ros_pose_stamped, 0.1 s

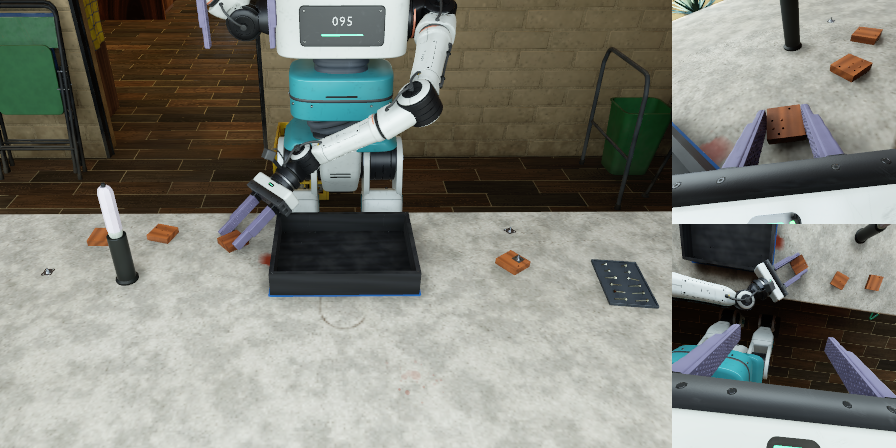R 299 -223 426, 0 0 -100, 0 -100 0, 128. L 451 -260 19, 56 -66 -50, -76 -64 0, 51. Base. Camera 1538 -31 781, -83 1 -56, 1 100 0
right_pose: {position: {x: 0.2988, y: -0.2226, z: 0.4265}, orientation: {x: -1.000, y: 0.002, z: 0.001, w: 0.001}}
right_gripper: {position: 0.1280}
left_pose: {position: {x: 0.4507, y: -0.2603, z: 0.0190}, orientation: {x: 0.785, y: -0.366, z: 0.454, w: 0.210}}
left_gripper: {position: 0.0513}
base: {forward: 0.0000, left: 0.0000, turn_left: 0.000}

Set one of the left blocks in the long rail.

left_pose: {position: {x: 0.4507, y: -0.2598, z: 0.0235}, orientation: {x: 0.785, y: -0.366, z: 0.455, w: 0.210}}
left_gripper: {position: 0.0411}
